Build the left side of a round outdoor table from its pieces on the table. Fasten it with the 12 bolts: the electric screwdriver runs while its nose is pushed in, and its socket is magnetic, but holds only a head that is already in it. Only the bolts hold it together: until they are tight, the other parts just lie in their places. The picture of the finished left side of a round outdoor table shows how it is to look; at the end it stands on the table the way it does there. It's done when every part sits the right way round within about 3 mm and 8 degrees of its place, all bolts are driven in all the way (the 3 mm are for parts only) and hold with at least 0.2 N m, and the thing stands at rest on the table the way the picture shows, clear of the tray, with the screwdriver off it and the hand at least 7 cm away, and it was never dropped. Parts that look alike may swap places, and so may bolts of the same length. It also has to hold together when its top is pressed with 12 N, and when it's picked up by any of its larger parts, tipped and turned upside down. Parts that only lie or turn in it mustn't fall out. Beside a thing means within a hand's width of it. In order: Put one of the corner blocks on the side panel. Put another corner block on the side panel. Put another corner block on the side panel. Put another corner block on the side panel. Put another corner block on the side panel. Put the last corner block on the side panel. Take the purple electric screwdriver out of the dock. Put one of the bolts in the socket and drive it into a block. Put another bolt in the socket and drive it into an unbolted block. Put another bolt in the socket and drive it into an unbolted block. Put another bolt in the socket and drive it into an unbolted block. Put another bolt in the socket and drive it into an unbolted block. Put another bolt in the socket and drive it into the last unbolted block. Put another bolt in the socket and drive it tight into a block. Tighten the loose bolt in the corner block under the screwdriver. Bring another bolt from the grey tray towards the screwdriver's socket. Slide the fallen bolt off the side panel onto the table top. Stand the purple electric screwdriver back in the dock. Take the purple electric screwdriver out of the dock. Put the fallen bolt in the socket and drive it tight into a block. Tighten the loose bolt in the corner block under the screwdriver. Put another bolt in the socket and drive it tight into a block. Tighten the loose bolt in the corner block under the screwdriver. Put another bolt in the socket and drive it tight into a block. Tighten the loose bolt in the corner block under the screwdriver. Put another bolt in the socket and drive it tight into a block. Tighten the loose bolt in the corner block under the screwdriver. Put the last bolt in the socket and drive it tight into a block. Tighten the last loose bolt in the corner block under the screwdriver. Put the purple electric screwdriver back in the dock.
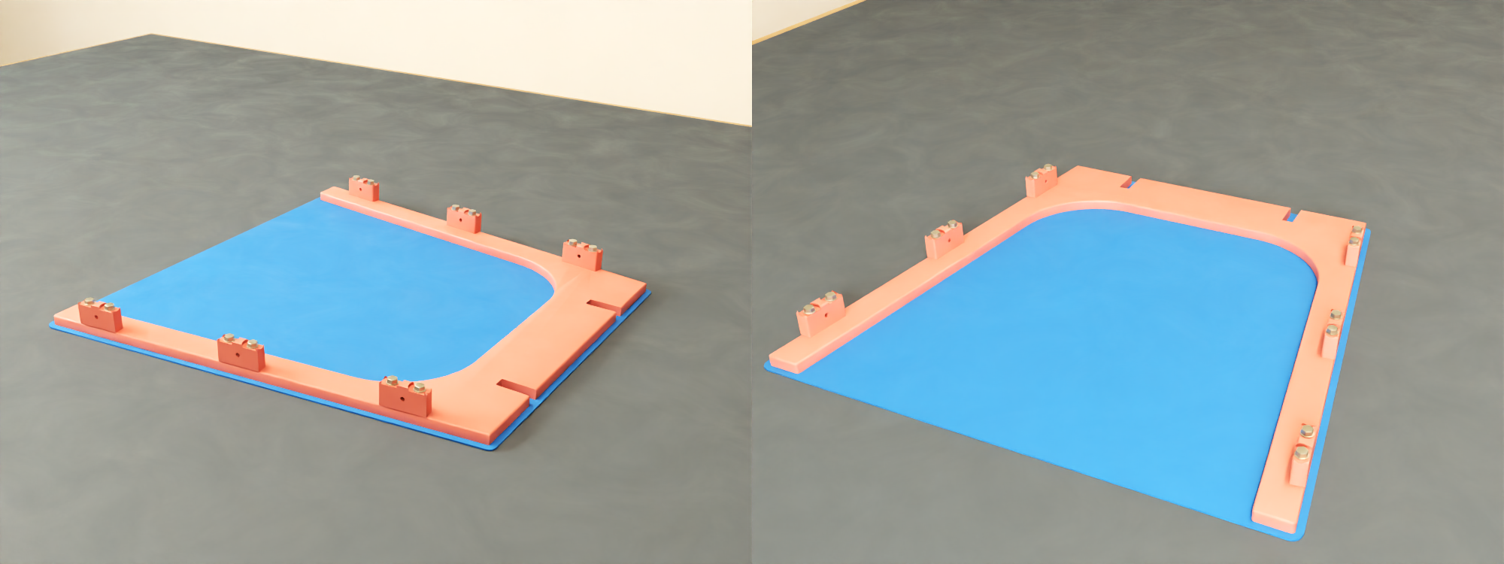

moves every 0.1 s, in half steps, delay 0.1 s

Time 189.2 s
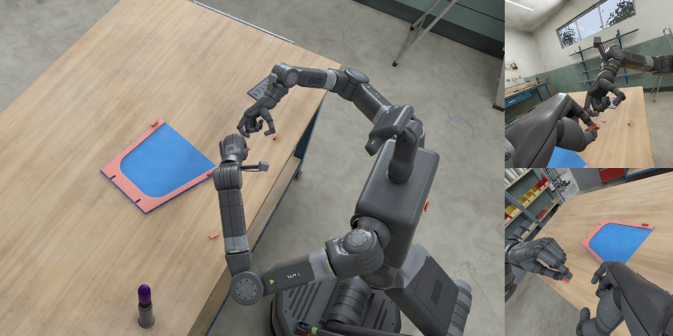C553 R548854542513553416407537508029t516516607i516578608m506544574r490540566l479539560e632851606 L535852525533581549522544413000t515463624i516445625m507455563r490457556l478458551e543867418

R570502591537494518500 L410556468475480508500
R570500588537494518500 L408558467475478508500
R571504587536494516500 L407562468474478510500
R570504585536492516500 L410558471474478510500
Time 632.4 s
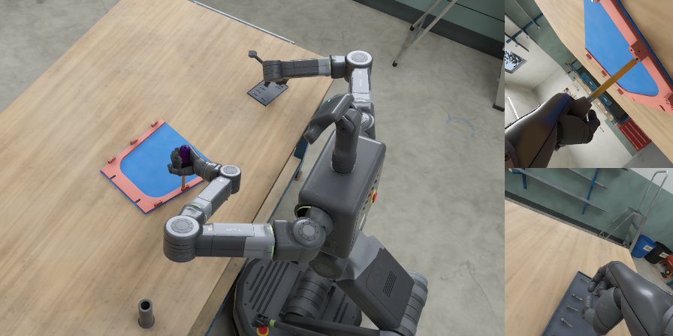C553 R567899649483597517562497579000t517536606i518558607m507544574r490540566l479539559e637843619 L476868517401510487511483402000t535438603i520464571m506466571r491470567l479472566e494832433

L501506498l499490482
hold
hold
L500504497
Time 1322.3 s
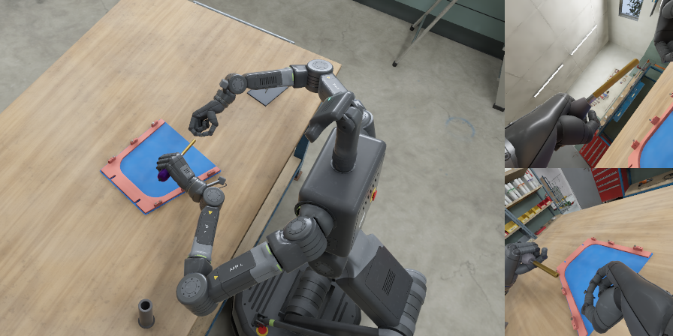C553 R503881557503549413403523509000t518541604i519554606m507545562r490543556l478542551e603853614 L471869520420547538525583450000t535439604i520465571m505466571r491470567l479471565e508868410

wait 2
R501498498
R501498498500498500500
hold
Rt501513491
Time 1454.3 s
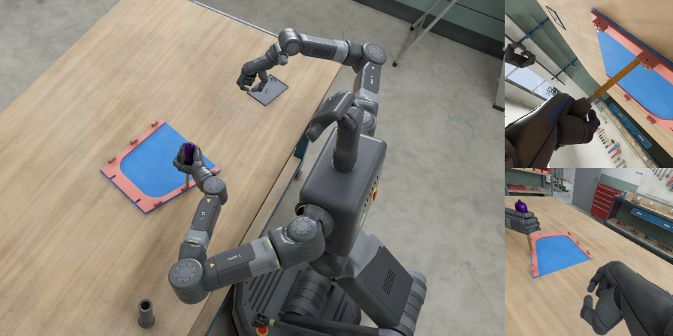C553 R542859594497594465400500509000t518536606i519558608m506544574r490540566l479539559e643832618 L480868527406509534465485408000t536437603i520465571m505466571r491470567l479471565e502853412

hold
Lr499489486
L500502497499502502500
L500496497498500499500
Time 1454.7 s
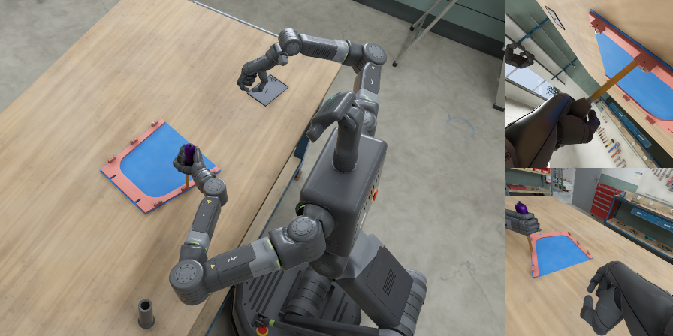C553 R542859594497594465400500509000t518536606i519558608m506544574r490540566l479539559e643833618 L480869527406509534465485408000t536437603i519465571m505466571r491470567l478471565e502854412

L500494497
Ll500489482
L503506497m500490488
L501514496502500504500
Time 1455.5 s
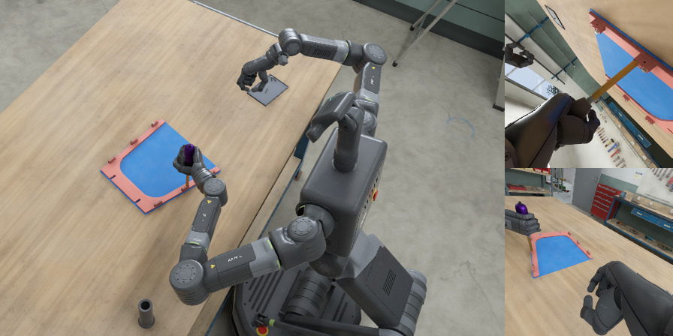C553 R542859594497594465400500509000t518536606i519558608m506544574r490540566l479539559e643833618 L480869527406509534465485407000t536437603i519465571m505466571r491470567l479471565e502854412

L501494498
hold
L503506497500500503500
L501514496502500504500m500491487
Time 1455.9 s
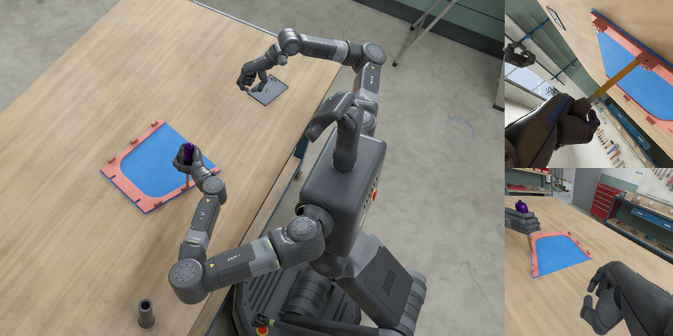C553 R541859594497594465400500509000t518536606i519558608m506544574r490540566l479539559e643833618 L479868527407510534464485408000t536437603i519465571m505466571r491470567l479471565e501853412

L500514497
hold
L498502499499500502500
L498496499498500499500
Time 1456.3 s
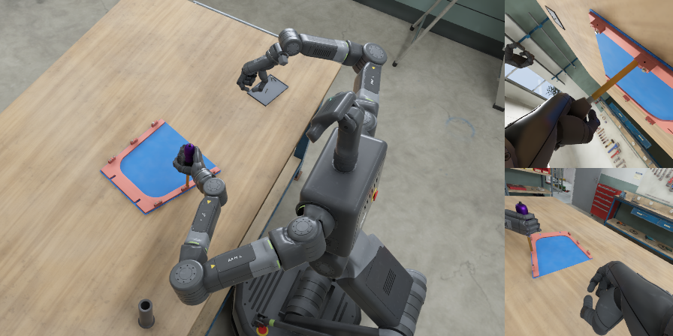C553 R542859594497594465400500509000t518536606i519558608m506544574r490540566l479539559e643833618 L480869527406509534465485408000t536437603i519465571m505466571r491470567l479471565e502854412

L501492498
hold
L503506497500500503500i502492486
L501514496502500504500
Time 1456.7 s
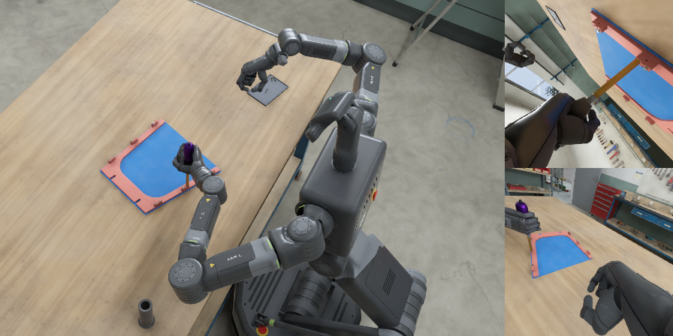C553 R541859594497594465400500509000t518536606i519558608m506544574r490540566l479539559e643833618 L479868527407510534465484408000t536437603i519465571m505466571r491470567l479471565e501853413

L501516496
hold
L500504497e501496498
L501496498498502499500
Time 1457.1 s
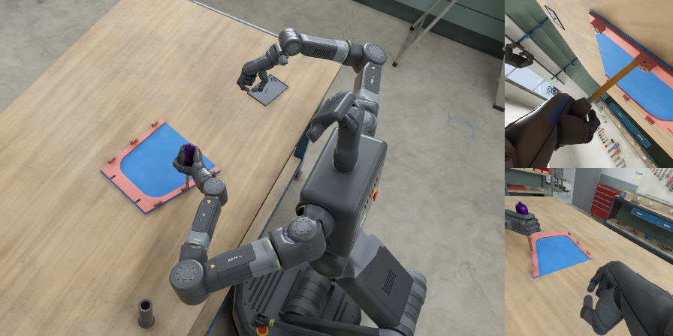C553 R542859594497594465400500509000t518536606i519558608m506544574r490540566l479539559e643833618 L480869527406509534465485408000t536438603i520465571m505466571r491470567l479471565e502854412

L501492498
hold
L502506494500500503500
L502514494502500504500
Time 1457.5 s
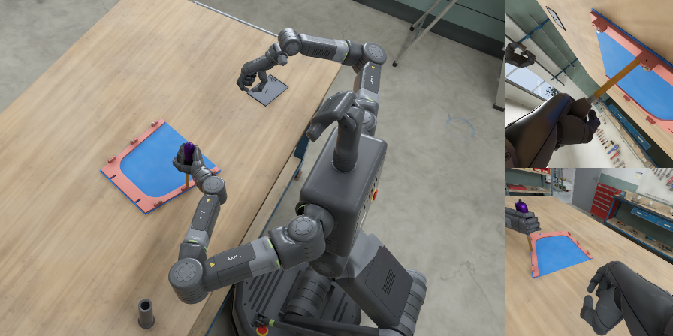C553 R541859594497594465400500509000t518536606i519558608m506544574r490540566l479539559e643832618 L479868527407510534464484408000t536438603i520465571m506466571r491470567l479471565e501852412

L502516494
hold
L498506496499498502500
L498502496499494502500
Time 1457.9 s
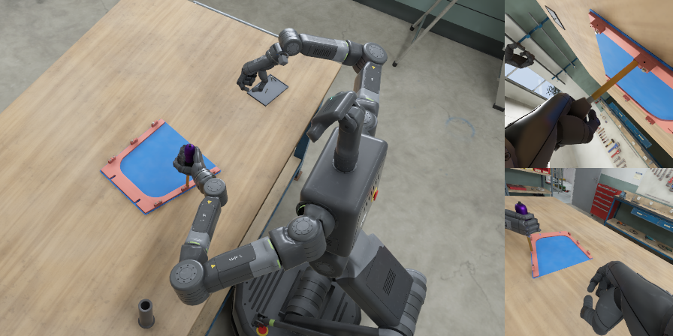C553 R542859594497594465400500509000t518536606i519558608m506544574r490540566l479539559e643832618 L480869527406509534465485408000t536438603i520465571m505466571r491470567l479471565e502854412

L499496494498494499500
L501494496498496499500i501491486
L501492496
L503492497
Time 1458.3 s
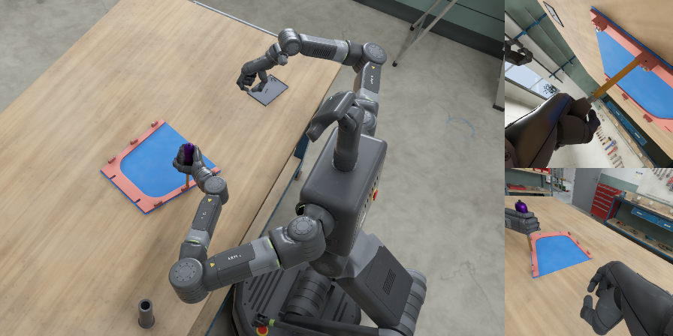C553 R542859594497594465400500509000t518536606i519558608m506544574r490540566l479539559e643832618 L479869527405510531468485407000t536438603i520465571m505466571r491470567l479471565e502853413

L504490495l500489483
L503486497
L503486497
L501490498
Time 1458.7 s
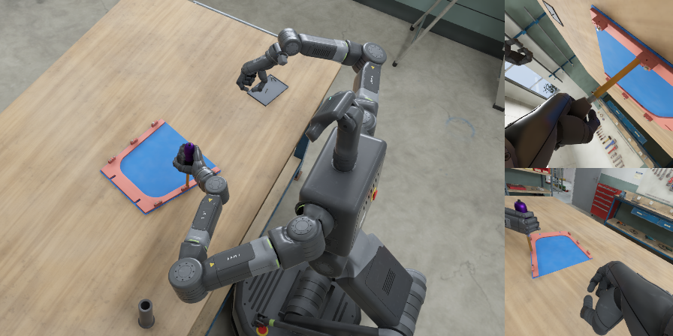C553 R541859594497594465400500509000t518536606i519558608m506544574r490540566l479539559e644832618 L479868526405509531468485406000t536437603i520465571m506466571r491470567l479471565e502853413

L501494498
hold
hold
hold
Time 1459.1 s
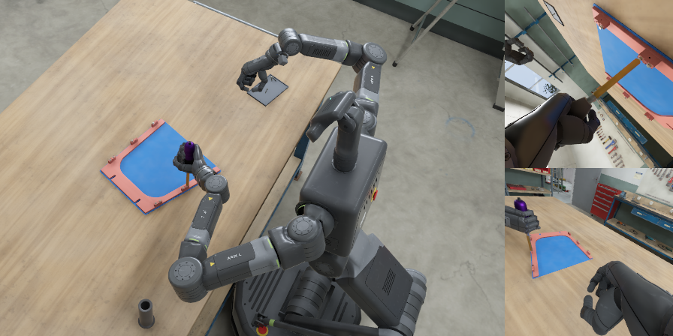C553 R542859594497594465400500509000t518536606i519558608m506544574r490540566l479539559e644832618 L480867526405509531468484406000t536437603i520465571m506466571r491470567l479471565e501852413

hold
hold
Ll499490482
hold
hold
hold
hold
hold
hold
hold
hold
hold
hold
hold
hold
Ll500490482
hold
Lr498489485
hold
hold
hold
Lr499489485
Li501492485
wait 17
Li501491486
Ll501489482
Ll500490482
hold
hold
hold
hold
hold
hold
hold
hold
hold
Lr499489485
hold
hold
hold
hold
hold
hold
hold
hold
hold
hold
hold
hold
hold
hold
hold
Ll499490482
hold
hold
hold
hold
Lm499491487
hold
hold
hold
hold
Ll500490481
hold
hold
hold
Li502491486m500491488
Ll500489482
hold
hold
hold
hold
hold
hold
Lm500491487
hold
hold
hold
hold
Li501491486l500490482
hold
hold
hold
hold
hold
hold
hold
hold
hold
hold
hold
hold
Ll499490482
hold
hold
hold
hold
hold
hold
hold
hold
Ll500489482
hold
hold
hold
hold
hold
Lr499489486
hold
hold
hold
hold
hold
hold
hold
hold
hold
hold
hold
hold
hold
R501498498500502500500t499496501i499504500 L501494498
R504500508498508499500t500494501i499505500 L501482498
R505504519497516495500 L501464498503498497500
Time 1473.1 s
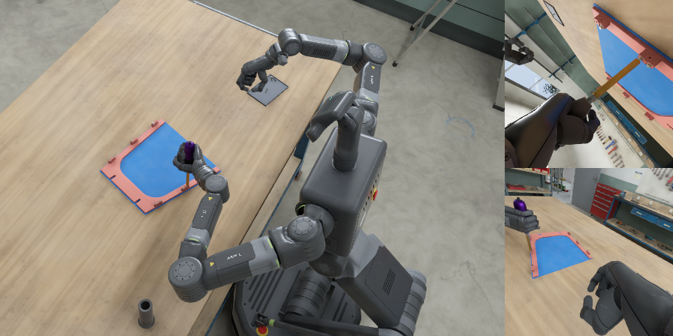C553 R541859594496594465401500510002t518534606i518560608m506544574r490540566l479539559e644832618 L480866527405510531468484407000t536437603i520465571m505466571r491470567l479471565e501852413

R505508535494526492500 L500444497509494492500r498489485
R505514548492536488500t500499500i500501500 L498430496520488485500
R506518562489548486500 L495424496533480478500e491494521
R506520572487556484500 L496422499543474473500l500490483
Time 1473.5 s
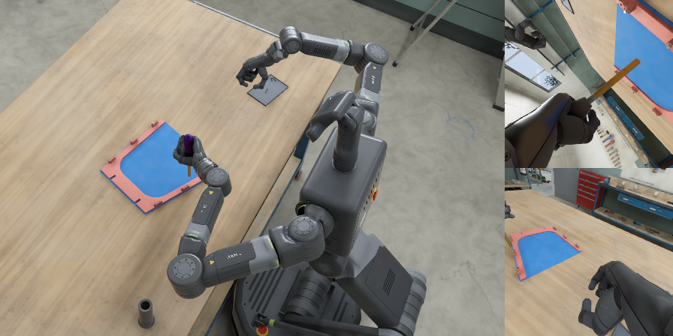C553 R542861602495592461405508530008t518530607i518563608m506544574r490540566l479539559e645832618 L479856526404513526473495404000t536437603i520465571m505466571r491470567l479471565e500849414

R506522578487562481500 L494422498548470470500
R508522576487562481500 L495426496548472470500
R509524574487562481500 L495434493544474471500
R512524574488560483500 L497444495537478476500e496502540
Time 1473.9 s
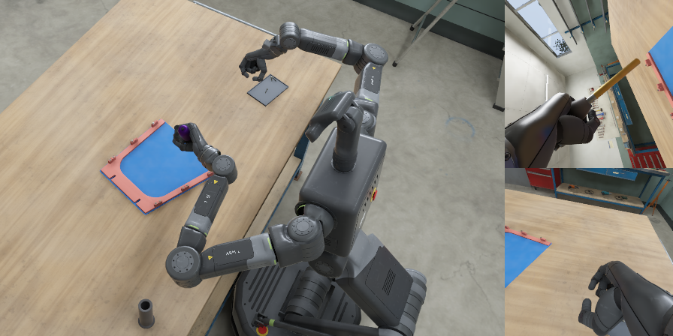C553 R543866618489589455427523564008t518530607i518563608m506544574r490540566l479539559e645833618 L478842526405526514494530405000t536437603i520465571m505466571r491470567l479471565e498851422

R511524576488560483500 L495456496528482482500
R511524576488562483500 L497466497520488488500r499489485
R513524573491562482500 L498478496512492492500
R520522568495562483500 L498486496508494494500
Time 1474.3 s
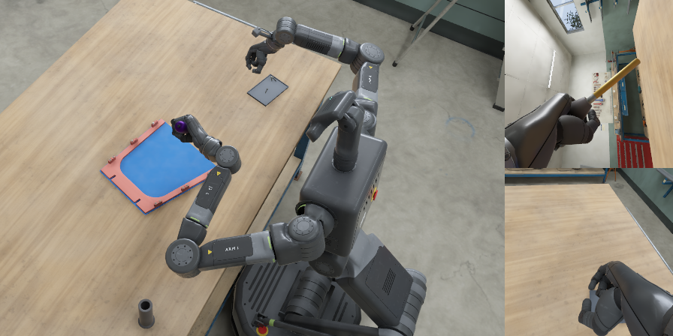C553 R545872634480586454462537585008t518530607i518563608m506544574r490540566l479539559e642833618 L477834525407535510508546412000t536437603i520465571m505466571r491470567l479471565e498852428

R529520562500562484500 L501490496505496497500
R536518557504562485500
R542518550510562485500
R546518542513562484500
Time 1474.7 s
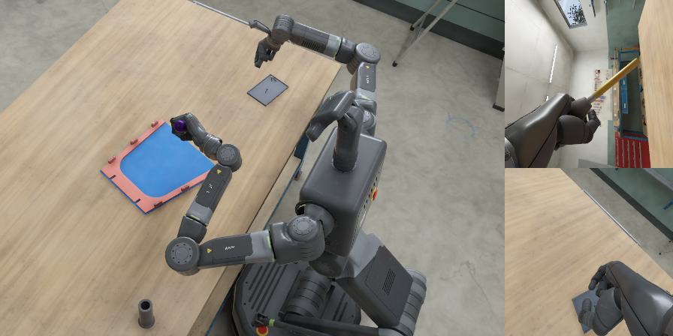C553 R551876647472589464505539592008t518530607i518563608m506544574r490540566l479539559e639834619 L477833525407536509511549413000t536437603i520465571m505466571r491470567l479471565e498852430

R548518539515562484500e494496501
R549516538515562484500 Ll499490483
R548516539517562485500
R547518538515562484500
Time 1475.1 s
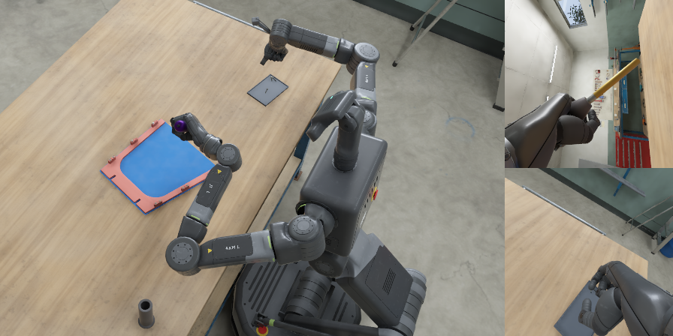C553 R560881656471594486547527584008t518530607i518563608m506544574r490540566l479539559e639834619 L477833525407536509511549413000t536437603i520465571m505466571r491470567l479471565e498851430

R545520539515562484500
R545520539517562483500 Ll500490482
R547518538517560483500
R546514535515560484500 L503496497501500498500r499489486
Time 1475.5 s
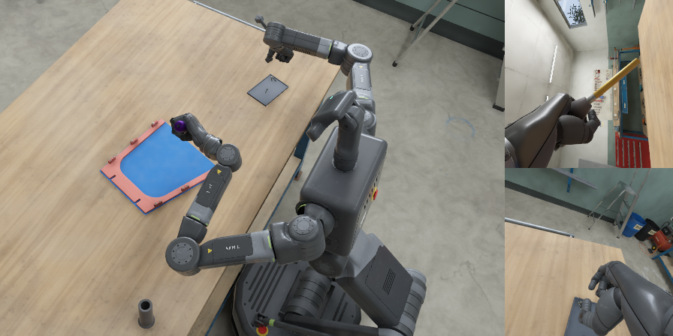C553 R569885664478597504577514562008t518530607i518563608m506544574r490540566l479539559e634836620 L477833525407536509511549413000t536437603i520465571m505466571r491470567l479471565e498852429

R542514531516554487500e465506502
R535512526513546487500
R526508521509534492500
R517504514507526495500 L501494496
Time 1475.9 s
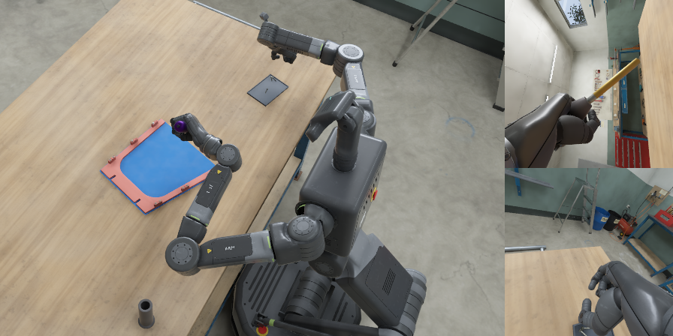C553 R578889673494598521596500527008t518530607i518563608m506544574r490540566l479539559e626838620 L477833525407536509511549414000t536437603i520465571m505466571r491470567l479471565e498852430

R512502510505516497500
R506500505503510497500
R506500502
R503500500501504498500
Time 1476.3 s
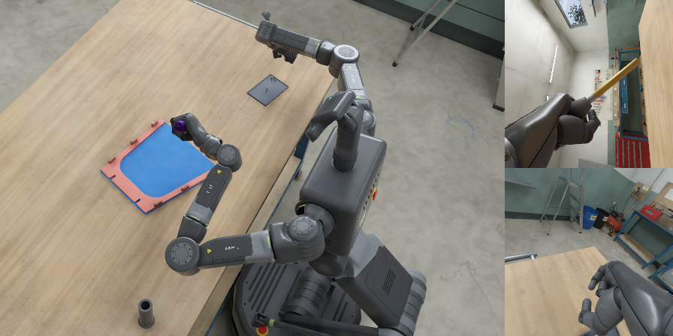C553 R580889675499597523599497517008t518530607i518563608m506544574r490540566l479539559e623839620 L477833525407536509511549414000t536437603i520465571m505466571r491470567l479471565e498852430

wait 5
R501496498
hold
hold
Lr500489485 B500501500
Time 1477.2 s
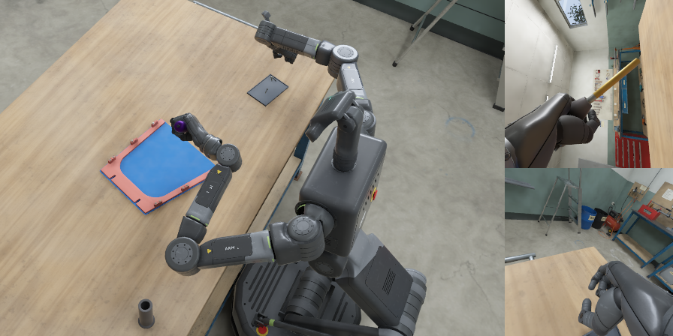C553 R581890675500597524599497516008t518530607i518563608m506544574r490540566l479539559e622839620 L477833525407536509511549414000t536437603i520465571m505466571r491470567l479471565e498852430

B500510500
B500524500
B500539500
B499549500
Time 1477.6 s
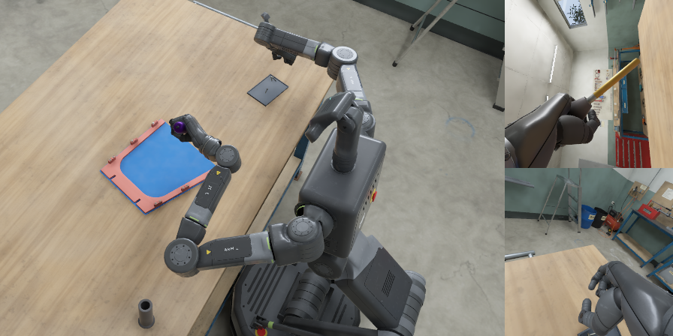C553 R579891672499597523599497515008t518530607i518563608m506544574r490540566l479539559e620839616 L475833522407536509511549413000t536437603i520465571m506466571r492470567l479471565e496852425

Lr499489485 B499555500
B500554500
B500548500
Ll501489482 B499536499
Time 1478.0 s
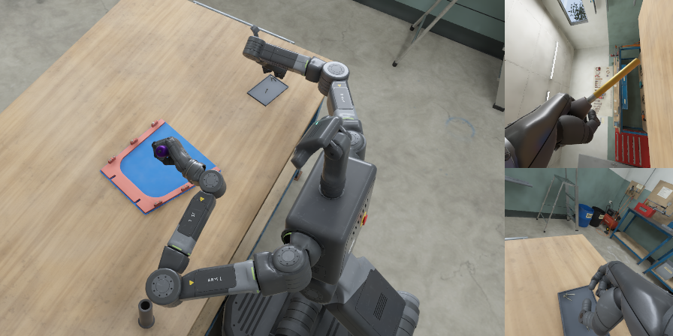C553 R569889650500597524599497516008t518530607i518563608m506544574r490540566l479539559e611839595 L465833499407536509511549414000t536437603i520465571m505466571r492470567l479471565e486852404

Ll500489482 B499522500
Lr498489485
hold
hold
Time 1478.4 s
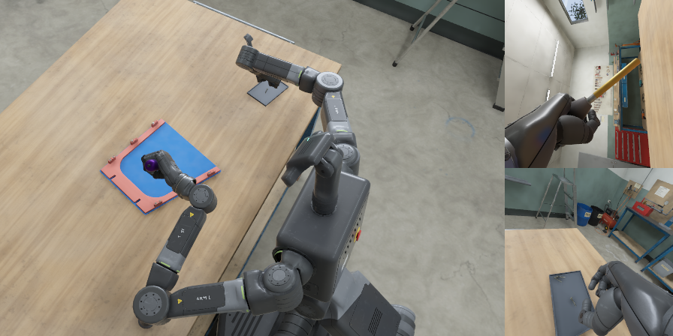C553 R564889640500597524599496516008t518530607i518563608m506544574r490540566l479539559e606839585 L460833489407536509511550414000t536437603i520465571m505466571r491470567l479471565e481852395

hold
Ll500490482
R498492493
hold
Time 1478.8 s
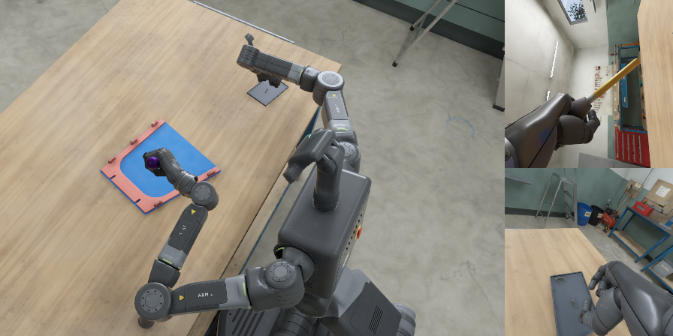C553 R565890641500597524599497515008t518530607i518563608m506544574r490540566l479539559e606839586 L461833491407536509511549413000t536437603i520465571m505466571r491470567l479471565e482852395

hold
hold
Ll499490482
hold
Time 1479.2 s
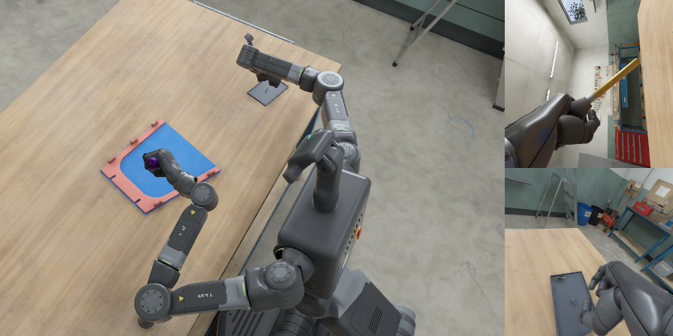C553 R564890641499597524599497515008t518530607i518563608m506544574r490540566l479539559e606839586 L461833491407536509511549414000t536437603i520465571m505466571r491470567l479471565e482852395

hold
Lm500491486
Lr499489486
hold
Ll500490482
hold
hold
Lm500491487
hold
hold
hold
hold
hold
hold
Li501491486
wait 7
Lr500489485
hold
hold
Lm499491487
R501500498 Ll501489482
R501510498 Lr499489485l500489482
R502522501
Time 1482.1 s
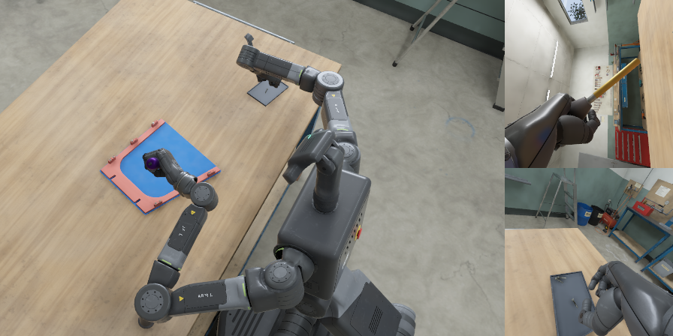C553 R564890641499597524599497515008t518530607i518563608m506544574r490540566l479539559e606839586 L461833491407536509511549414000t536437603i520465571m505466571r492470567l479471565e482852395

R502528504
R502530504
R502530504
R503530503
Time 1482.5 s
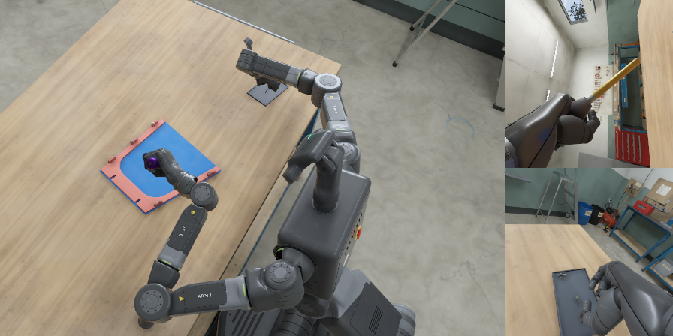C553 R565896642500597524599497515008t518530607i518563608m506544574r490540566l479539559e605841585 L461833491407536509511549414000t536437603i520465571m505466571r492470567l479471565e482852395

R502530504 Lr498489486
R500526503 Lm500491487
R502518501
R503512500 Ll499490482
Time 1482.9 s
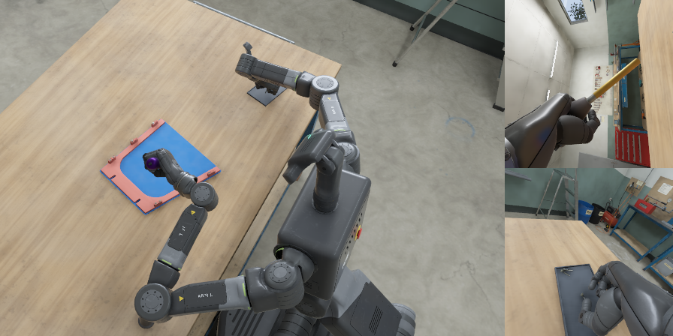C553 R565903643500597524599497515008t518530607i518563608m506544574r490540566l479539559e603843585 L461833491407536509511549414000t536437603i520465571m505466571r491470567l479471565e482852395

R503504500
R503502500
R504504498
R503508497
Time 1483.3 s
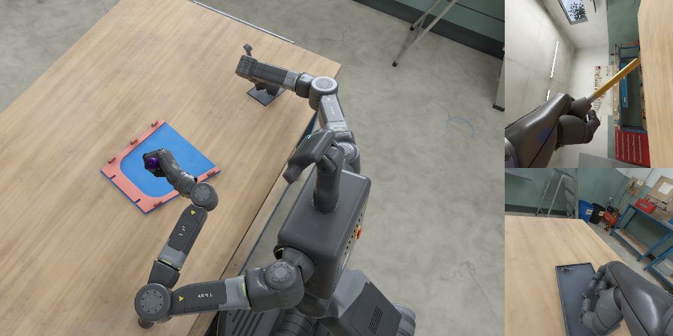C553 R565904644499597524599497515008t518530607i518563608m506544574r490540566l479539559e603844585 L461833491407536509511549414000t536437603i520465571m505466571r491470567l479471565e482852395

R503508497
R500508497
R501508498
R501510498 Lr499489485
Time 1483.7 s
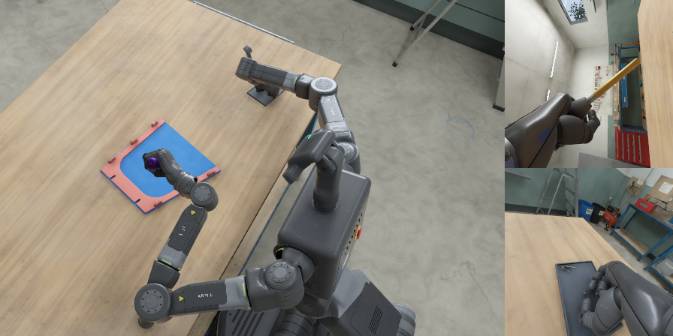C553 R565907644500597524599497515008t518530607i518563608m506544574r490540566l479539559e603845585 L461833491407536509511549414000t536437603i520465571m505466571r491470567l479471565e482852395

R501510498 Lm500490488
R501512498
R501514498
R503516497t499501501 Ll500490482
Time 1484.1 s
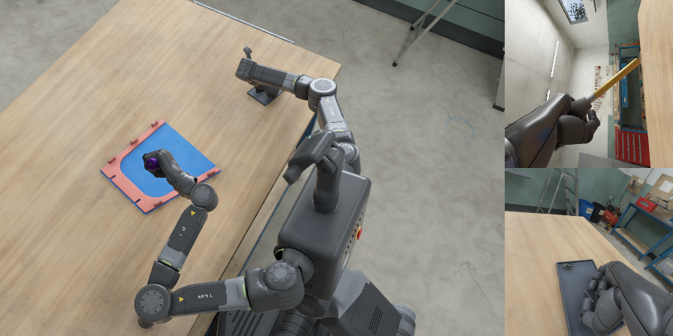C553 R565908644499597524599497515007t518531605i518563608m506544574r490540566l479539559e603846584 L461833490407536509511549414000t536437603i520465571m505466571r491470567l479471565e482852395

Ri500498499m500500499r500500499
R504514498t500504500i501495499m500500497r500500497l500500498
Rt500505499i501494498l501500497
Rm500500497r500500497 Lm500491487
Rt499503501i500497500m500500497r500500497l501501497
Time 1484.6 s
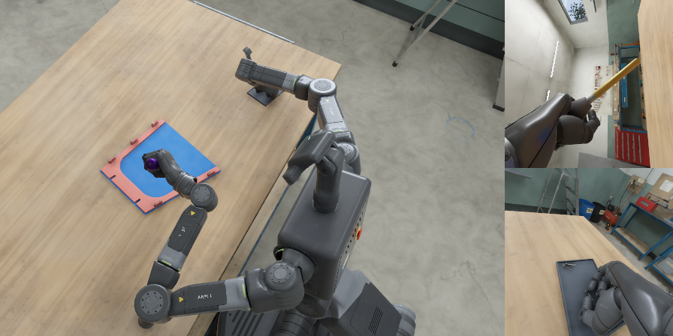C553 R565908643499597524599498515004t519533604i519560606m506544572r490540564l479539558e602846584 L460833490407536509511549414000t536437603i520465571m505466571r491470567l479471565e482852396

Rm500500497r500500497
Rt499501502i500498501m500500497r500500497l500500498
Rt499502502i500498501m500500497r500500497l500500498
Rt499502501m500500497l500500498
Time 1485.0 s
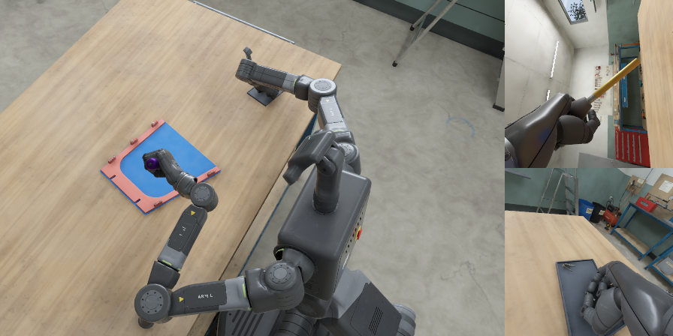C553 R565908644499597524599497515000t519538603i519556605m506544568r490540561l479540555e602846584 L460833491407536509511549414000t536437603i520465571m506466571r491470567l479471565e481852396

Rt499502501i500498501m500500497r500501497l500501498
Rt499502501i500498501m500500497l500501498 Lr500489486
hold
Rm500501498r500501499l500501499
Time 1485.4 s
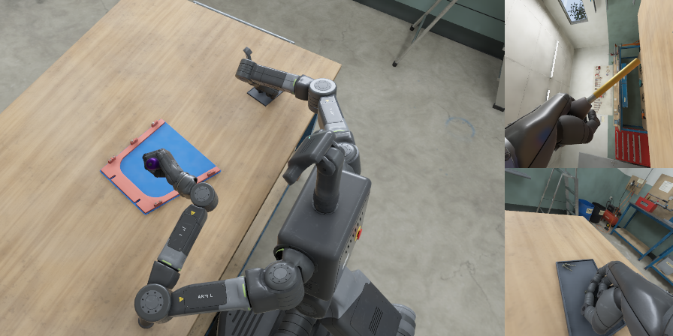C553 R565908644499597524599497515000t519540603i519554605m506544565r490541557l479541552e602846584 L461833491407536509511549414000t536437603i520465571m506466571r491470567l479471565e481852396

Ri500498500
Rr499501499
Rr499501499
Rr499502499 Li502491486r499489485
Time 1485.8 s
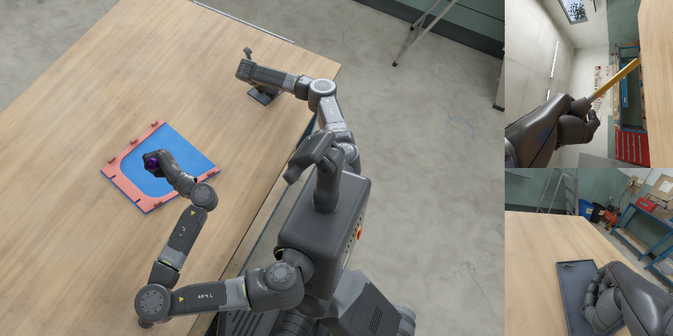C553 R565908644499597524599497515000t519540603i519554605m506545563r490542556l478542551e602846584 L460833490407536509511549414000t536437603i520465571m506466571r492470567l479471565e481852396

Ll500489482
Ri500499500r500501500
Rt500501500i500499500r500499500
Rt500499500i500501500 Lr498489486
hold
Rt500500501i500500501
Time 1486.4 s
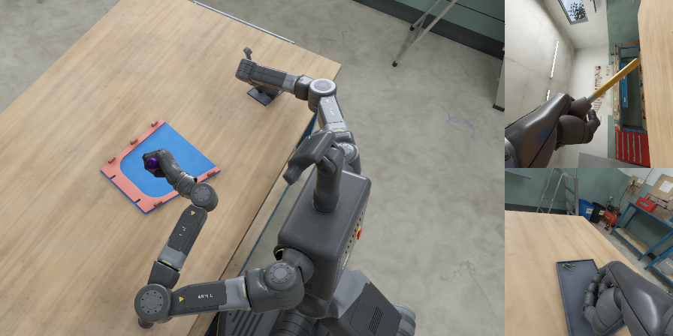C553 R565908644499597524599497515000t519540602i519554604m506545563r490542556l478542551e602846584 L460833491407536509511549414000t536438603i520465571m506466571r491470567l479471565e481852396

Rt499495505i499504504m500499505r500499505l500498504
Rt499498504i499502503m500499511r500498509l501498508
Rt499500502i499500502m500499507r500499506l501498505 Li501491486
Rt499503500i500497500m500500501r500501500l501500500
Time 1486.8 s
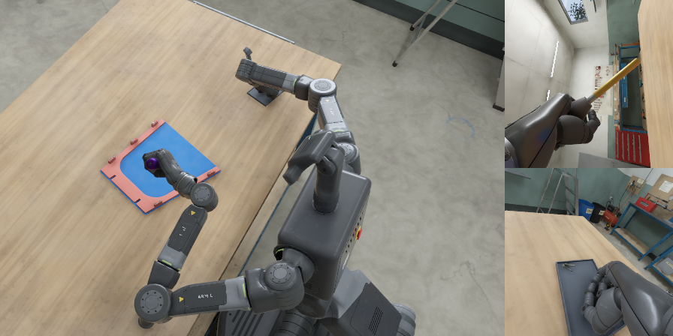C553 R565908644499597524599497515000t519540603i519555605m506544567r490541560l478540555e602846584 L461833490407536509511549414000t536438603i520465571m506466571r491470567l479471565e481852396

Rt500506498i501494498r500500497 Ll500490482
Rt501509496i502491496m500500497r500500497
Rt501512494i502489494m500500497r500501497l500500498
R501510498t501513494m500500497r500501497l500501498
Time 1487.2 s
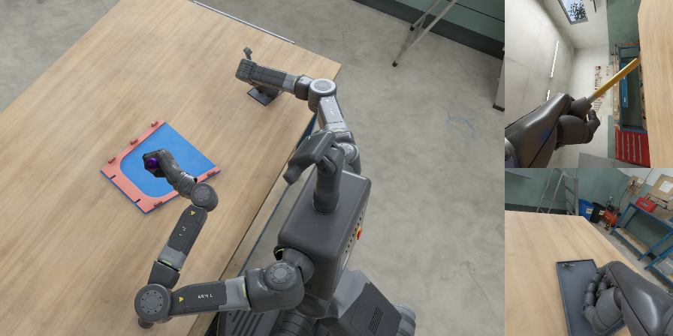C553 R565908643499597524599497515000t519541603i521554605m506544568r490541560l479540555e602846584 L460833490407536509511549414000t536437603i520465571m506466571r491470567l479471565e481852396

Rt501514493i501487493m500500497l500501498
Rm500500497r500501498l500501498
Rm500501498r500501498
Rm500501498 Lr499489485
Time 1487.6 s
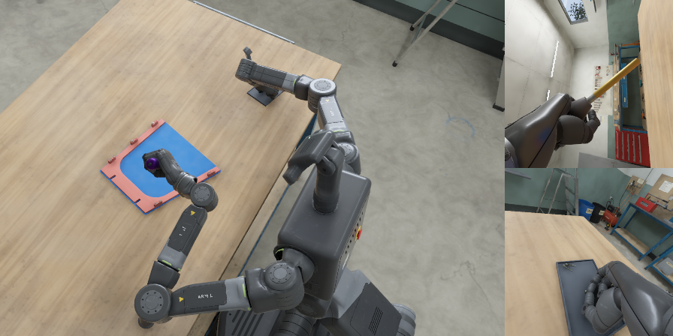C553 R565908644499597524599497515000t518541603i519554605m506544565r490542558l479541552e602846584 L460833490407536509511549414000t536437603i520465571m506466571r491470567l479471565e481852396

Rm500501499r500501499l500501499
Ll499490482
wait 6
R503508497
R503498497 Ll500490482
R501490498
R501482498
